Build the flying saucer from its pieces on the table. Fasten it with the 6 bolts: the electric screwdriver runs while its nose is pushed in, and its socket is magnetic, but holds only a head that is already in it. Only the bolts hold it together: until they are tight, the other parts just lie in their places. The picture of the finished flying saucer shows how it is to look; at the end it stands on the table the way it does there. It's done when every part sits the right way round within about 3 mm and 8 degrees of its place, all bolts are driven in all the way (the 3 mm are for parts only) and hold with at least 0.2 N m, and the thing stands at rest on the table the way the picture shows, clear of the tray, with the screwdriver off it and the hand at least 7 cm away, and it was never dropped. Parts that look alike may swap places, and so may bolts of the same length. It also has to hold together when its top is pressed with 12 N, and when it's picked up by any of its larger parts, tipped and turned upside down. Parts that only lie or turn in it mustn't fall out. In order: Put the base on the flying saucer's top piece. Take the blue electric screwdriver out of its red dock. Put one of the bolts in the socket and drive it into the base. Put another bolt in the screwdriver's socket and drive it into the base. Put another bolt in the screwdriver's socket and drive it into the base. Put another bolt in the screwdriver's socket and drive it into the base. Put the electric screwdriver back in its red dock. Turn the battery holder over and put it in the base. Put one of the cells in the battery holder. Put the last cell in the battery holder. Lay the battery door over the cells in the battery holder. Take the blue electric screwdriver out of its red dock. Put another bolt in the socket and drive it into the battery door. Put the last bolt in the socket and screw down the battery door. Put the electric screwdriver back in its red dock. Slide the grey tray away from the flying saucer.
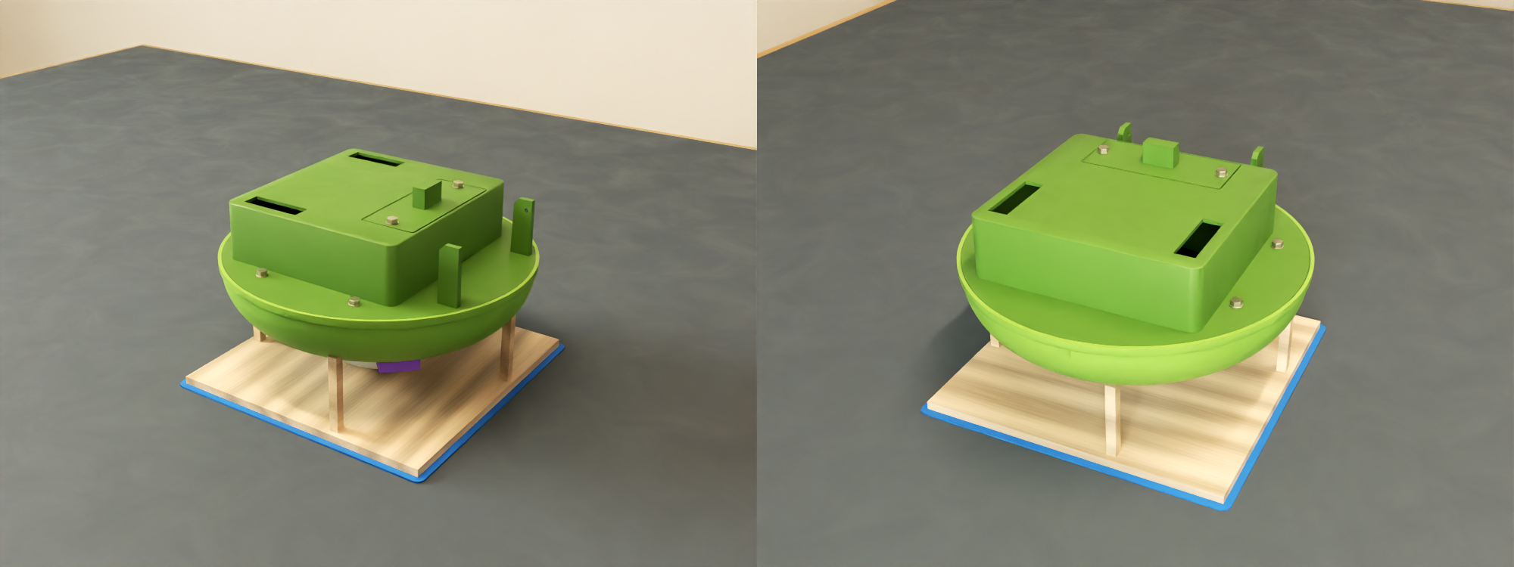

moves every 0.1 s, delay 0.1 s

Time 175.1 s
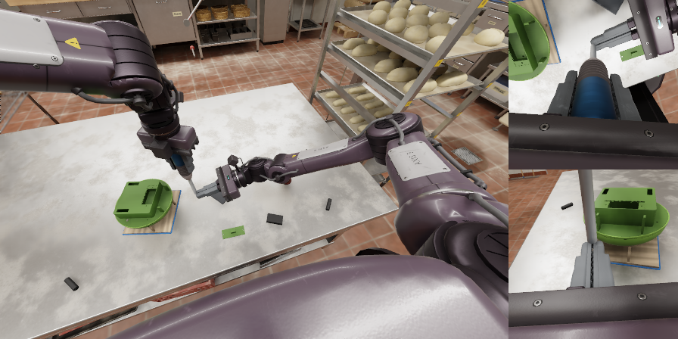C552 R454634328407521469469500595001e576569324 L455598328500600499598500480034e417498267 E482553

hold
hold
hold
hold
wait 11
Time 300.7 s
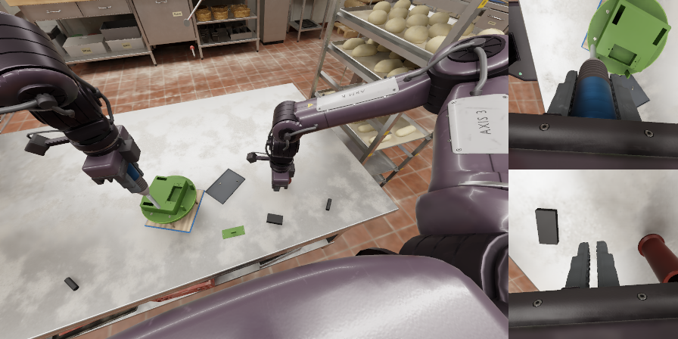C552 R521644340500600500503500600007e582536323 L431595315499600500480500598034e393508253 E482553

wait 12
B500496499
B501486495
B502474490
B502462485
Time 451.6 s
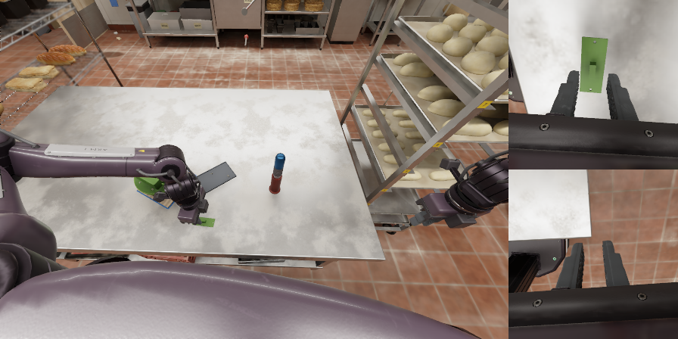C554 R613628297500600500600500500020e631544228 L453662314500600500512500599030e390558298 E510555

L500504499
L500508499
L501513498
L501516498
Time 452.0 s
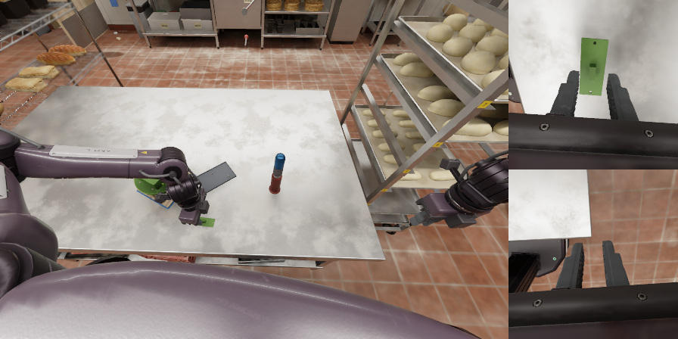C554 R613628297500600500600500500020e631544228 L453664314499600500512500599026e390559299 E510555

L500514499501499500500
L500511499
L500507499
L500504499
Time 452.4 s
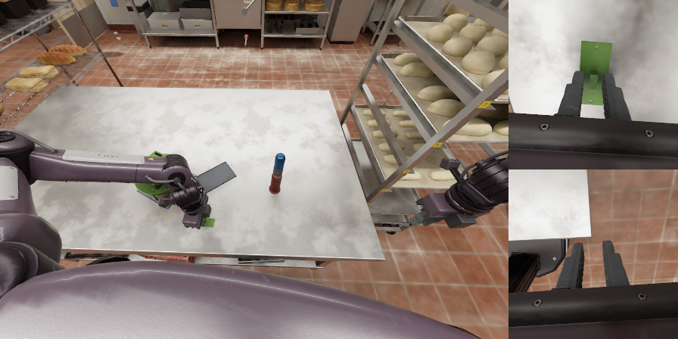C554 R613628297500600500600500500020e631544228 L453670314499600500512500599020e392561300 E510555

hold
hold
L499499499500500500480
hold
hold
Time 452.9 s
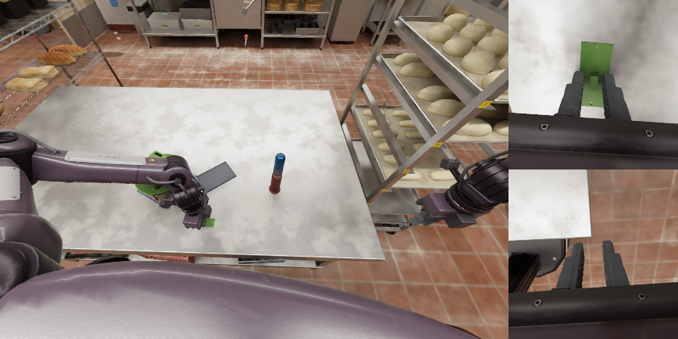C554 R613628297500600500600500500020e631544228 L453671314499600500512500599020e392562300 E510555

hold
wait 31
L499499500
L499496500
L498491501500498500500
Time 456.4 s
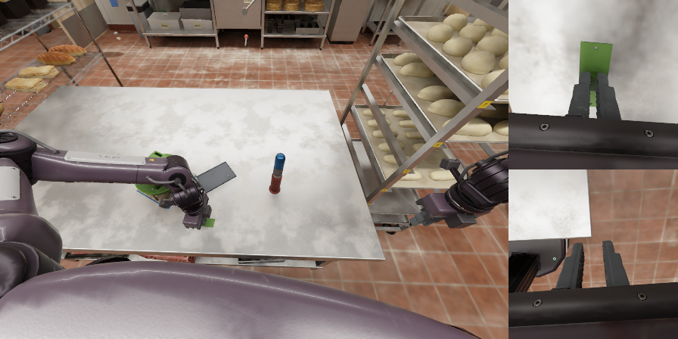C554 R613628297500600500600500500020e631544228 L453671314499600500512500599007e392562300 E510555

L495484504501495500500e496491498
L491477509501490501500
L485471513501485501500
L481467517501481501500
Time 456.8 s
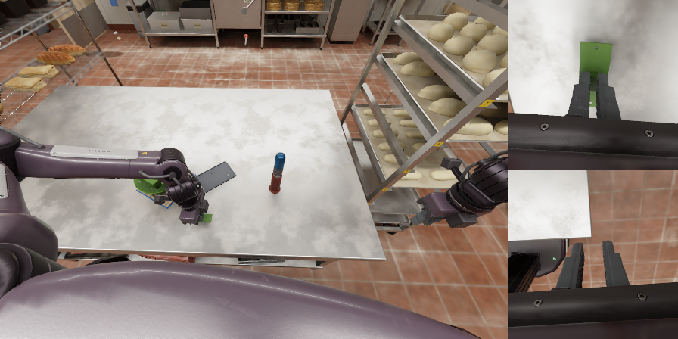C554 R613627297500600500600500500020e631544228 L451663316499600501503499600007e390557298 E510555

L479464520502478501500
L478463522503476501500
L477463522503476501500
L476466523502477501500
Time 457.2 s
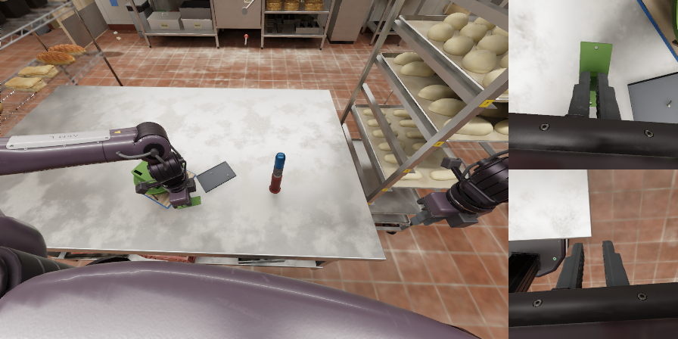C554 R614627297500600500600500500020e632544228 L443648325497600504471495595007e384552291 E510555

L475472525502477501500
L473480527503476500500e498492496
L471488530504476500500
L469494532504477500500
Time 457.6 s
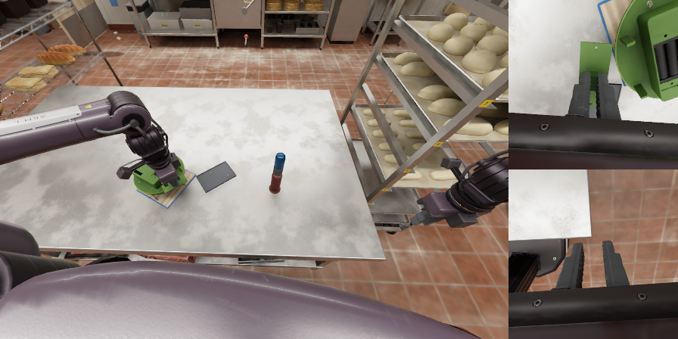C554 R614627297500600500600500500020e631544228 L432636337494600506438492578007e381549287 E510555

L469499530503479500500
L473502527503482500500
L480505520503487500500
L487506512502492500500
